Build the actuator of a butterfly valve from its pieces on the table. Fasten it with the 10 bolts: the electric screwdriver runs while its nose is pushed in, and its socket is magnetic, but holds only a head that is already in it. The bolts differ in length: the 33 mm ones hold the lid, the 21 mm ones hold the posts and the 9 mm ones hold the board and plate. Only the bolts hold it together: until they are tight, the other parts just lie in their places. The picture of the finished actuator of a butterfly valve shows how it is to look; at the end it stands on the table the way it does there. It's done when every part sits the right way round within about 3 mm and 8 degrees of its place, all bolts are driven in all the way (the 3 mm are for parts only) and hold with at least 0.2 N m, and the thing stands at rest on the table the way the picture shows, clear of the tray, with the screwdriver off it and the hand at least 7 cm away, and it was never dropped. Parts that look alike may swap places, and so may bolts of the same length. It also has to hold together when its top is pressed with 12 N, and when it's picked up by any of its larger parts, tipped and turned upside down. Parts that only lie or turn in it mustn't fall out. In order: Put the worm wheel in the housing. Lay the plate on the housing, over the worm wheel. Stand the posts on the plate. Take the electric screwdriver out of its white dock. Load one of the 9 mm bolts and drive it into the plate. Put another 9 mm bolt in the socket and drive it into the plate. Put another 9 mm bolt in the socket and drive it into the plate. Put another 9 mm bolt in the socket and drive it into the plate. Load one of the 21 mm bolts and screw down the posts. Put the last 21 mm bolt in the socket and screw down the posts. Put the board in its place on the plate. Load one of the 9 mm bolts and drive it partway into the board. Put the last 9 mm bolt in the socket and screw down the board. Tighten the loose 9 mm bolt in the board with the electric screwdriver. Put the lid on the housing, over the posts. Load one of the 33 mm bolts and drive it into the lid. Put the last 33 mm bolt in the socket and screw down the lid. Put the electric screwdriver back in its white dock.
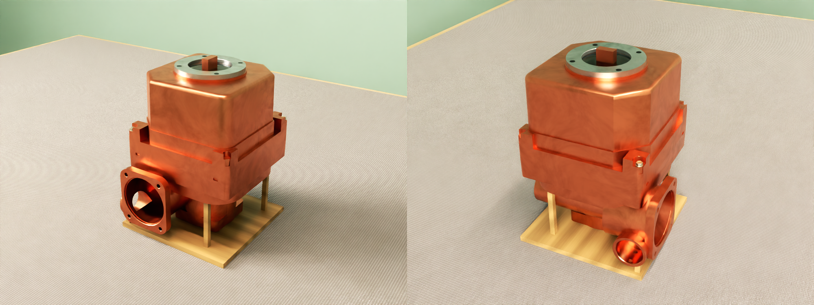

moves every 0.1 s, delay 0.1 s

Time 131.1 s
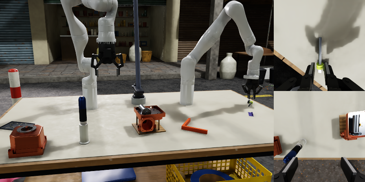C515 R463560522502600503599498516085e413468579 L696620644508600505418504557020e644478628

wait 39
L500502500
L500506501
L500512503e509507497
L501516503
L500516502500500501500
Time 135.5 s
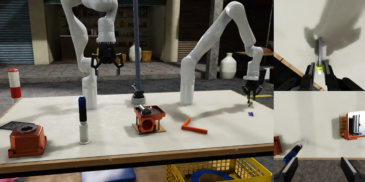C515 R463560522502600503599498516085e413468579 L696624645508600505418504557020e647481627

L501513502
L501509501
hold
hold
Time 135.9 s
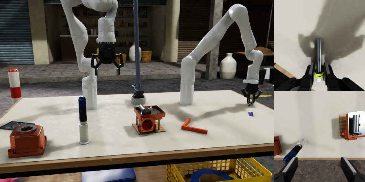C515 R463560522502600503599498516085e413468579 L696628646507600505418503557020e650483627

hold
L500500500500500500480
hold
hold
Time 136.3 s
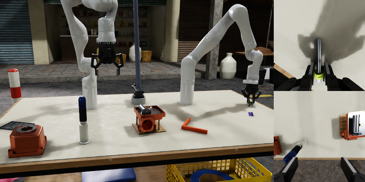C515 R463560522502600503599498516085e413468579 L696629646507600505418503557020e651483628

hold
hold
hold
hold
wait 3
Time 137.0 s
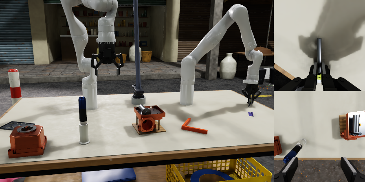C515 R463560522502600503599498516085e413468579 L696629646507600505418503557007e651483628

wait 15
L500499500
L500493500
L498485499
L491476493501501502500
L481472486501502506500
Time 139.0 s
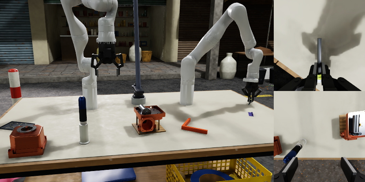C515 R463560522502600503599498516085e413468579 L694623645506600505418502558007e646480627

L470473478502504509500
L461479474502505511500
L456483471502505512500
L455483471502505512500
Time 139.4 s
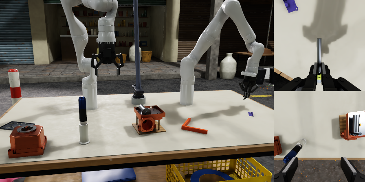C515 R463560522502600503599498516085e413468579 L680613634493599507423490563007e635474621

L455481471502506512500e478493486
L455481471501506513500
L455481470501505513500
L455482470501505513500
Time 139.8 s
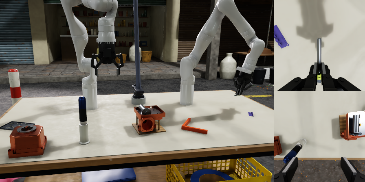C515 R463560522502600503599498516085e413468579 L663606624479597509430478568007e627472618

L454482470500505513500
L453482471500505513500
L453482470500505513500
L455482469500505513500e489500490
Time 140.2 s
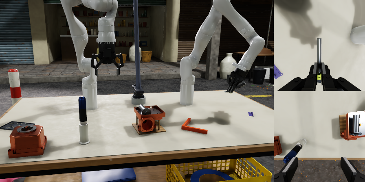C515 R463560522502600503599498516085e413468579 L641598610461591513441465573007e619469616

L455482470499505513500
L455482471499505513500
L454483472499504513500
R501500500500500500495 L455483472499504513500
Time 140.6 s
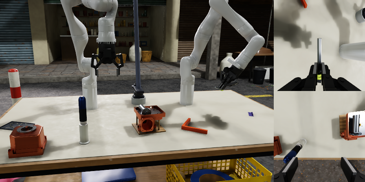C515 R463560522502600503599498516085e413468579 L622590598447583515454456577007e615469612

R506498502501501499500 L455483472498504513500
R513497505502502498481 L456481470498504513500
R524495508505504496500 L456480470498503513500
R535492510507506495483 L455480469498503513500e494504487
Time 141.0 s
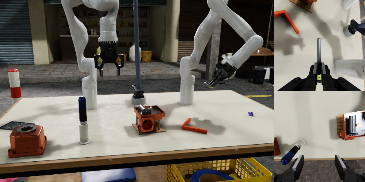C515 R467559523504600505599496514067e414468578 L606584587436574517465451580007e614469610

R543489512508508494500 L456480469498503513500
R548489514509509493480 L456481470498504513500
R549489515510509493500 L456481471497503513500
R548489515510508493490 L455481471497502513500
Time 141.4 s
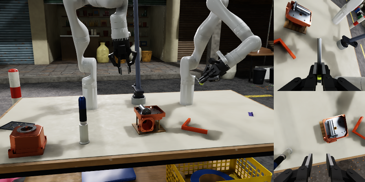C515 R485555529514598516599486501031e419472571 L587576575424562519479448583007e611471604

R548489515510508493500 L456482470497502513500
R549489516511509493500 L457484470497502513500
R550491515511509494500 L457483470497502513500
R550491513511508494500 L458482471497502513500e495510481
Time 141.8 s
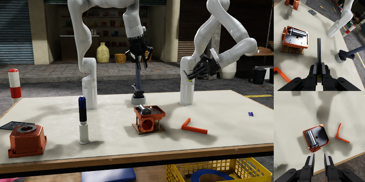C515 R506550535526592528596478485021e427476564 L569568563415549521491449585007e610474598

R549491513511508494500 L459483473497501512500
R547491514511508494500 L463485476497500510500
R543491514510507495500 L474489482498500508500
R537493511509506496500 L484492488498500505500
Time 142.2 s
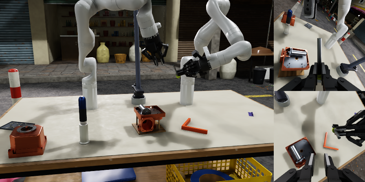C515 R527546541536585539592474471021e437482557 L552561552409536521501451587007e608479591

R527495508507504497500 L494497494
R517497505504502498500
R508498502502501498500
hold
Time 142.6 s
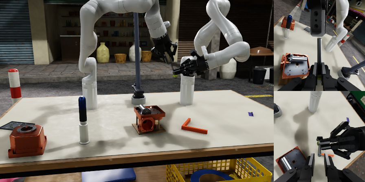C515 R537544544541580544590474464021e444487554 L549560550408533521503452588007e607480589

L500500500
hold
hold
hold
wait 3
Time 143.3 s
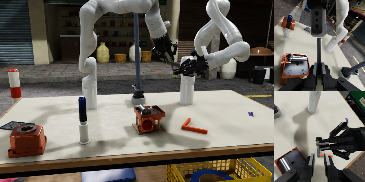C515 R538544544542580544589473464021e443487554 L550560550408534521502452588007e607480589

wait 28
R501503501
R502507502500501500500
R503511504
R504513506499501501500
R505512506
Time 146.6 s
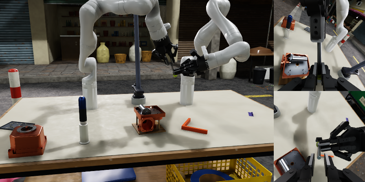C515 R539547545542580543589474463021e443487554 L549560550408534521502452588007e607480589

R505510505500500500500
R502506502
hold
hold
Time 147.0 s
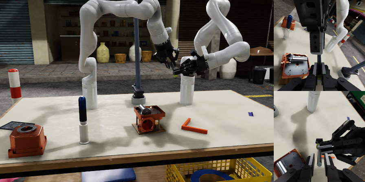C515 R540551547541580543589474463021e444487554 L549560550408534521503452588007e607480589

hold
R500500500500500500479
hold
hold
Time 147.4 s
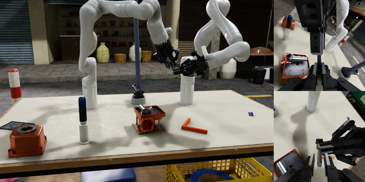C515 R540551547542580543589474463011e443487554 L549560550408534521503452588007e607480589

hold
hold
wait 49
L500500500500500501500
hold
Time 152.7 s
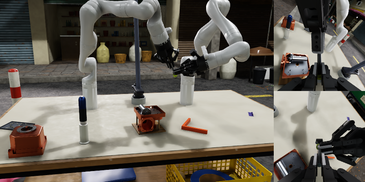C515 R540551547542580543589474463007e443487554 L549560550408534521503453588007e607480589

hold
hold
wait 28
L500500500500500500514
L500500500500500500513
